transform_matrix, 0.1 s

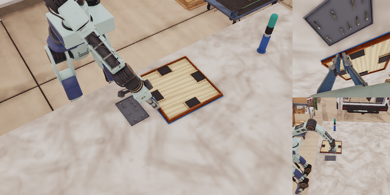R 543 105 38, 11 45 -88, -97 24 0, 9. Base. Camera 1208 -375 1099, -53 34 -78, 56 83 -1
matrix: -0.218 -0.970 0.110 0.543 -0.857 0.245 0.454 0.105 -0.468 0.005 -0.884 0.038; gripper: 0.009
base: 0.000 0.000 0.000

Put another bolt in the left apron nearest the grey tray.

matrix: -0.218 -0.970 0.111 0.542 -0.857 0.244 0.454 0.105 -0.468 0.004 -0.884 0.041; gripper: 0.010
